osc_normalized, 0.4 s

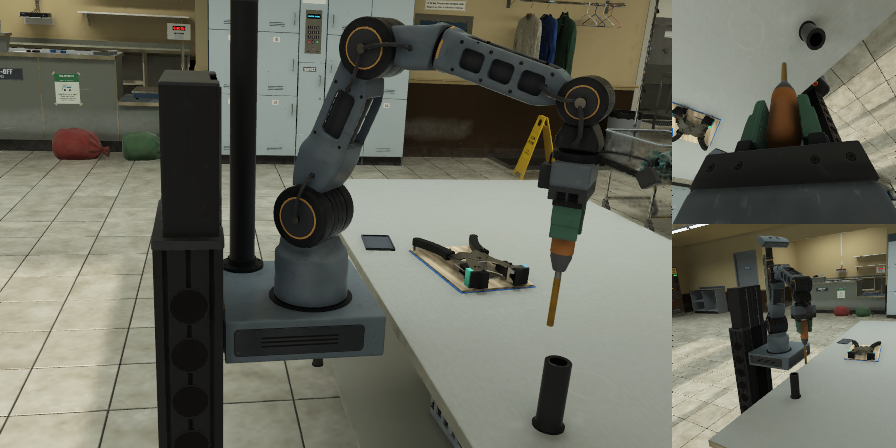R 389 -291 290, 0 -1 -100, -64 -77 1, 34. Base. Camera -151 -1150 567, 20 93 -29, 98 -20 5

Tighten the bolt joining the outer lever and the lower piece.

[0.204, 0.547, -0.062, 0.003, -0.004, 0.359, 0.49, 0.000, 0.000, 0.000]
